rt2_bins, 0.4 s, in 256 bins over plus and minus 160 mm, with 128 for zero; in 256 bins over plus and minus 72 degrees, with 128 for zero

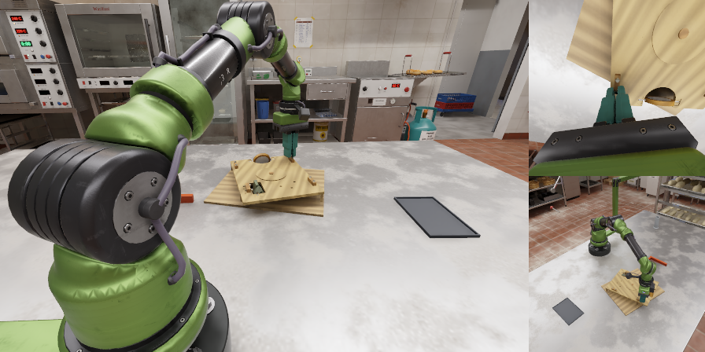R 536 -220 58, 0 0 -100, -44 90 0, 7. Camera -174 -122 314, 90 -2 -43, -3 -100 -1

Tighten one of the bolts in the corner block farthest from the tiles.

0 128 125 128 128 128 68 235
